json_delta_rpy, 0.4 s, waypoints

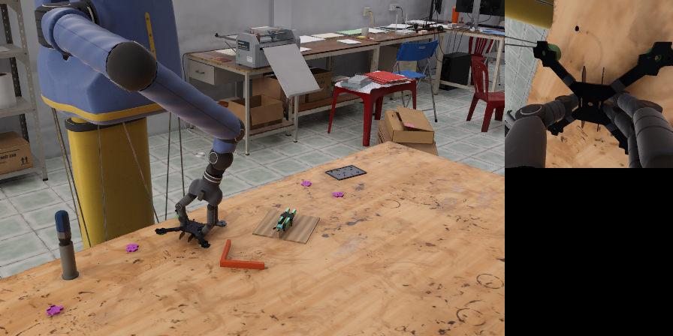R 502 -50 37, -25 -29 -92, 80 47 -37, 33, tips 0 -26 176, 15 29 178, -15 30 178. Base. Camera 1829 -928 893, -70 60 -38, 65 76 0

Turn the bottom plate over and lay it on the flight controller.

{"arm": {"position": {"x": 0.1, "y": -0.2, "z": -4.4}, "rotation": {"roll": 0.1, "pitch": 0.0, "yaw": 0.0}, "grip": 0.12, "thumb": {"thumb_x": 0.0, "thumb_y": 6.3, "thumb_z": -2.0}, "index": {"index_x": 0.0, "index_y": -5.5, "index_z": -1.2}, "middle": {"middle_x": 0.0, "middle_y": -4.2, "middle_z": -0.6}}}
